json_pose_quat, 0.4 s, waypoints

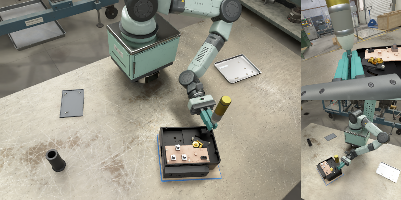R 473 -6 115, 95 -30 -5, -30 -95 -3, 9. Camera 662 -489 829, -46 40 -80, 57 82 8
{"arm": {"position": [0.473, -0.006, 0.115], "rotation": [0.096, 0.713, -0.121, 0.684], "gripper": 0.009}}

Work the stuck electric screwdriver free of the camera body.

{"arm": {"position": [0.473, -0.005, 0.115], "rotation": [0.096, 0.712, -0.123, 0.684], "gripper": 0.000}}
